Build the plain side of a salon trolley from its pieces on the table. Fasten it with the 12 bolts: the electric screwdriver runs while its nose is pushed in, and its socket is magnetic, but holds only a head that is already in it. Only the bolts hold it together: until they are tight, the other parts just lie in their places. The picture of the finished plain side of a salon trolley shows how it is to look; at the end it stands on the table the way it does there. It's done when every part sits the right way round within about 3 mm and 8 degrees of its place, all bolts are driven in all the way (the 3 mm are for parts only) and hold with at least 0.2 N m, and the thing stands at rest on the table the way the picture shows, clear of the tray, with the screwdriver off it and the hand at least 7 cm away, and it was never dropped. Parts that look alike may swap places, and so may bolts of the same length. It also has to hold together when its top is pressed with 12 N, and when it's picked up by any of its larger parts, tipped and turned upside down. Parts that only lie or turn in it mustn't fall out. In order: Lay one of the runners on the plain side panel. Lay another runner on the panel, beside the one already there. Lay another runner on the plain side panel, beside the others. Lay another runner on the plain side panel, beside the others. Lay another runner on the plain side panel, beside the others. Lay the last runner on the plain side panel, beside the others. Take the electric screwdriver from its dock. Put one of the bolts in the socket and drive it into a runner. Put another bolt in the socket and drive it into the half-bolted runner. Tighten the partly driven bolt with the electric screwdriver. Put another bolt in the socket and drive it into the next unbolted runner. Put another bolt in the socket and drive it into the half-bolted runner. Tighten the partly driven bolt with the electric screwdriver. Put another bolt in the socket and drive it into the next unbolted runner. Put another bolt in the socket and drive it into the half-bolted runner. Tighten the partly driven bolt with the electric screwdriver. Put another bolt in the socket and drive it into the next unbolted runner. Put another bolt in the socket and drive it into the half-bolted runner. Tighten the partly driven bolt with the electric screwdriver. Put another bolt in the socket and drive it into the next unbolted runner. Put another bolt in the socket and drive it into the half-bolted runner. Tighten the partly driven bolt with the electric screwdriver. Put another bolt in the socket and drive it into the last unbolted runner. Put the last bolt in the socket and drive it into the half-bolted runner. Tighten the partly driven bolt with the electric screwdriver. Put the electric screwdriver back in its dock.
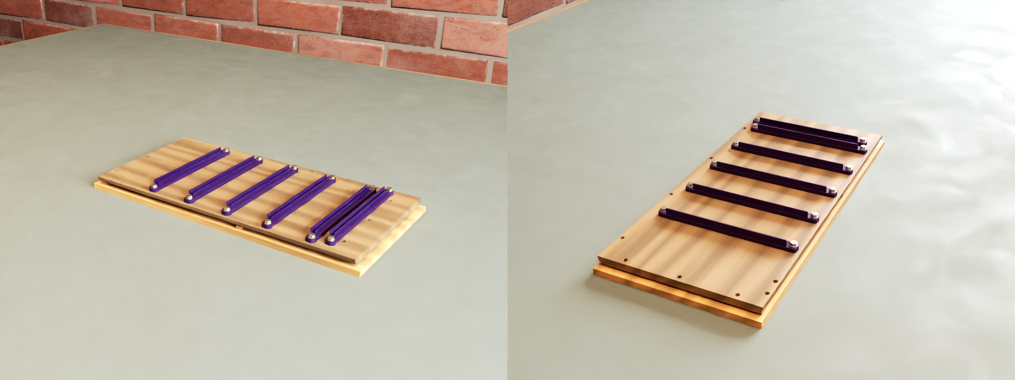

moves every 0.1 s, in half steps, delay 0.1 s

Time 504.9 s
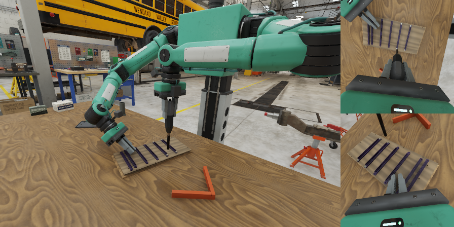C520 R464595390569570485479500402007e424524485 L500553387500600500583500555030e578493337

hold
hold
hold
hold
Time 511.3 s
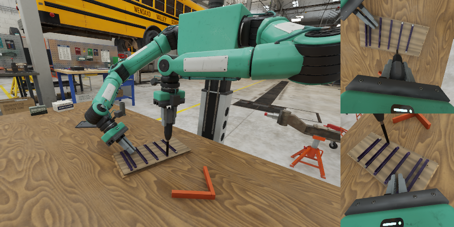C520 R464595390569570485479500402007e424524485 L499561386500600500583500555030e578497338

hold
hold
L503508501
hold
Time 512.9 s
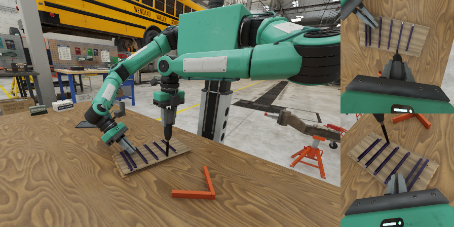C520 R464595390569570485479500402007e424524485 L499562387500600500583500556030e578498338

hold
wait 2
L502502499
L502490499
L502474499
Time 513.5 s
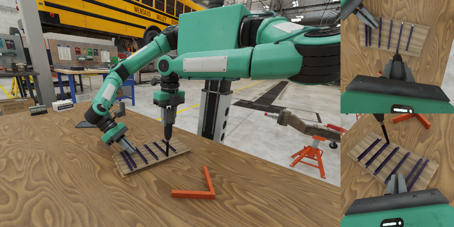C520 R464595390569570485479500402007e424524485 L499561387500600500583500555030e578497338

L503458501
L504446503
L504456503
R501500502 L502470499
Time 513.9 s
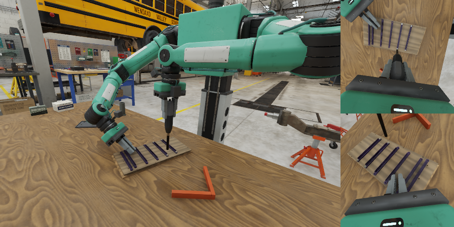C520 R464595390569570485479500402007e424524485 L500552387499600500583501555030e578494337

R501484502
R498462505505504502500
R487446519517518503500
R473450535532534502500 L502496504
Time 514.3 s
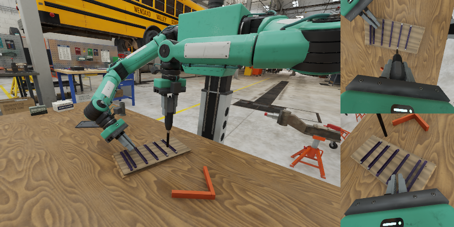C520 R462589391568572485473506404007e420520488 L500550386500600500583500555030e578492336

R460470546546550503500
R454492553551558504500
R451498555554562505500
R450498553552564506500
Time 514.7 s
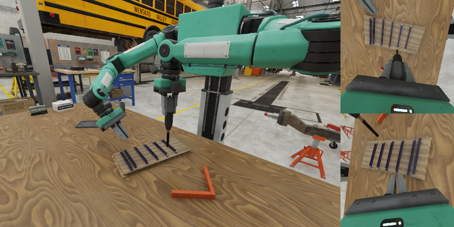C520 R452585402560579487437536432007e414511498 L499550386500600500583501555030e578492336

R450496553550566507500
R451498555547568506500
R450500553546570507500
R450500553544570508500
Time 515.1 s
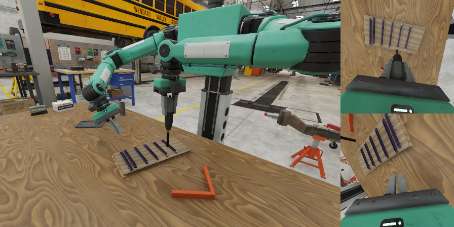C520 R441585414549586489413548488007e410504507 L499550387500600500583501555030e578492336

R452498552542570509500e488466530
R454498553539572508500
R454496553536574510500
R453498554534576510500
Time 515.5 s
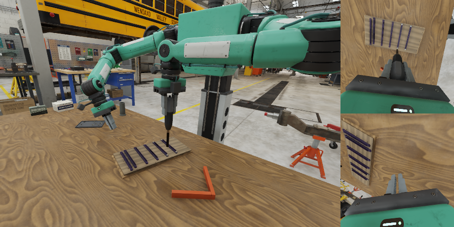C520 R430585426538592492421537549007e408497516 L499550386500600500583501555030e578492337

R450496553532576511500
R451496555529576510500
R455496555526576512500
R455496555524578513500
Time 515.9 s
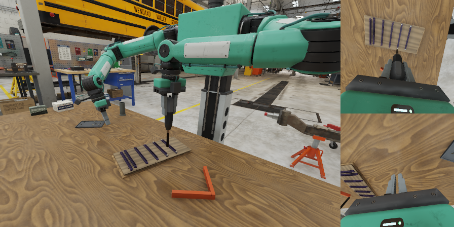C520 R419585438526596494462516591007e407492526 L499550387500600500583501555030e578492337

R454496553521580512500e499480531
R453498554519580513500
R454498553518580514500
R455498555516580515500
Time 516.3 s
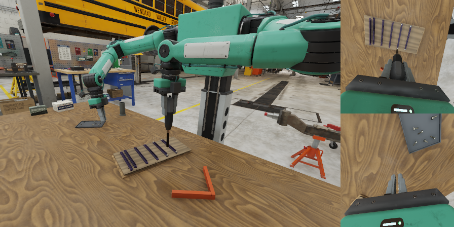C520 R408584449514599496521501598007e408488535 L499550387500600500583500555030e578492336

R453496556511580515500
R454504553509576514500
R464528540506560513500
R476544525503540510500
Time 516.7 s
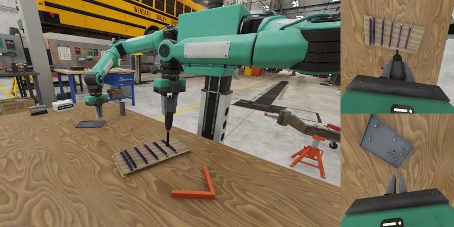C520 R398587460503600499569499572007e410487542 L499550387500600500583501555030e578492336

R490542511502520504500e498512486
R499528503
hold
R503500501
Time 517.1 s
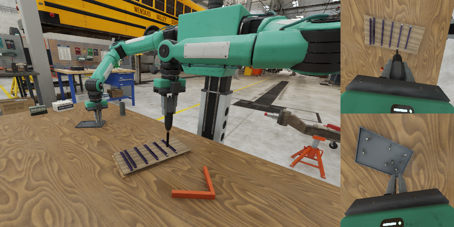C520 R396594462502600500575499566007e409489540 L499550386500600500583500555030e578492336

hold
R503498501
hold
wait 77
R502484499
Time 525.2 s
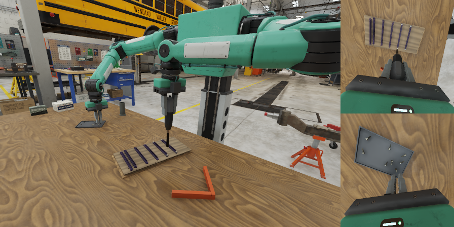C520 R396594462501600500575499566007e409489540 L499550387500600500583501555030e578492336

R502464499
R501450502498484501500
R500446504498460501500
R498460505500438500500
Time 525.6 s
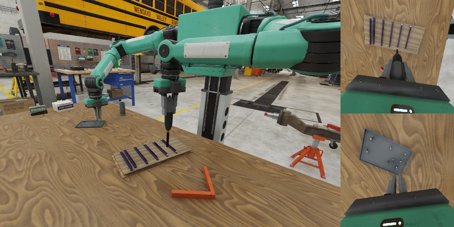C520 R396587462501600499569500573007e410485544 L499550387500600500583501555030e578492336

R497482508500422500500
R500498509500416500500e499492498
R500500509498416501500
R500498509498414501500
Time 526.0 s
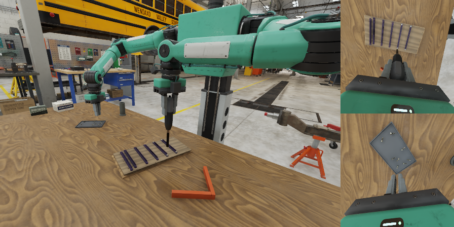C520 R395583463502600499525500597007e410484545 L499550387500600500583501555030e578492336

R500496509500414500500
R500496509500414500500
R497498508498414501500
R497498508498414501500
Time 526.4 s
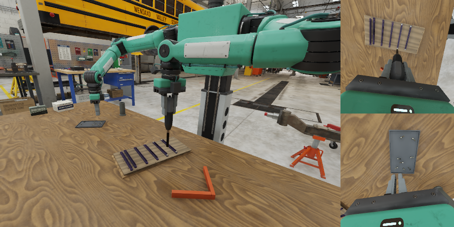C520 R395583465502600500460501592007e410483546 L499550387500600500583501555030e578492337

R500498509498416501500e496492497
R500498509500416500500
R499496507500414500500
R499496507498414501500
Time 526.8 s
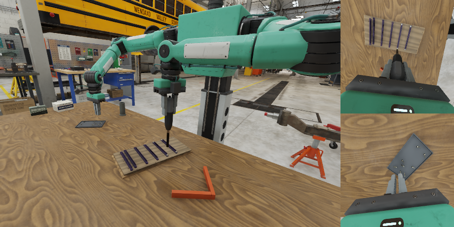C520 R394584467502600500412502548007e410482546 L499550387500600500583500555030e578493336

R500498509498414501500
R498498510500414500500
R498498510500414500500
R497498508500414500500e498494496
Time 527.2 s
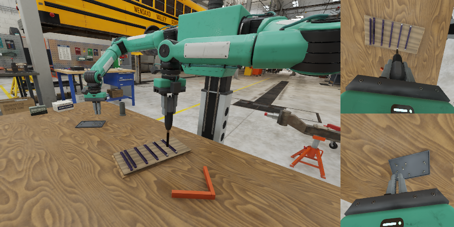C520 R393583469502600500403502476007e411481548 L499550387500600500583501555030e578493336

R499498507500414500500
R499498507498414501500
R500500509498414501500
R500498509500414500500
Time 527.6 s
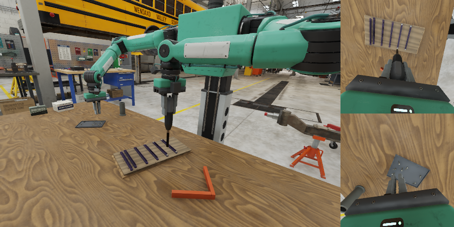C520 R392584471501600500438501421007e411481549 L499550386500600500583501555030e578492336

R498498510501416502500e498494496
R497498508500416500500
R499498507500414500500
R499498507500414500500
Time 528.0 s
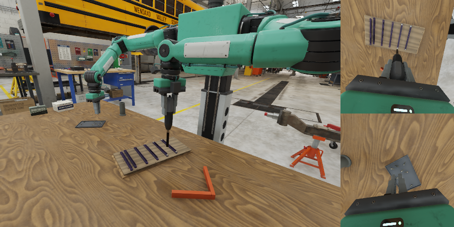C520 R391584472501600500491500400007e411479549 L499550387500600500583501555030e578492336

R499498507500414500500
R499516507500428500500
R498540505500446500500
R499546503499466503500
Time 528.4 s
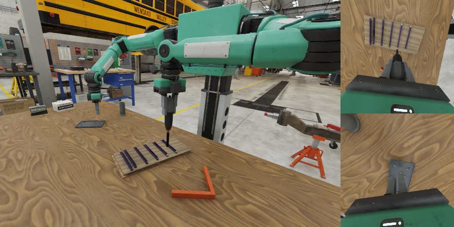C520 R390585474501600500550500413007e411480549 L499550387500600500583501555030e578492336

R502536499e493510477
R503518501500498500500
hold
R503498501
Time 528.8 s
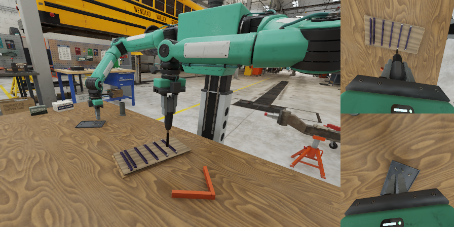C520 R390594474500600500563500422007e410482545 L499550386500600500583501555030e578492337

hold
hold
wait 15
R504502503500496500500
R507510505500486500500
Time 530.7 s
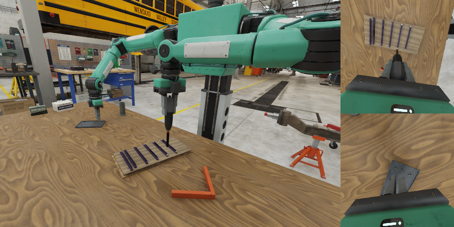C520 R390594474500600500564500423007e410482545 L499550387500600500583501555030e578492337

R509516505498482501500
R509520505498482501500
R506520504500486500500
R505516502
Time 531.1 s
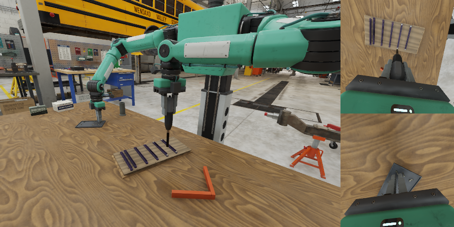C520 R391598475500600500572500431007e410484545 L499550387500600500583501555030e578492337

R504510500
hold
hold
R503500501500500500493
hold
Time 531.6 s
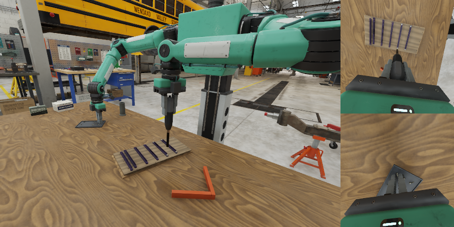C520 R391600475500600500573500432007e410485544 L499550387500600500583501555030e578492337

hold
hold
hold
hold
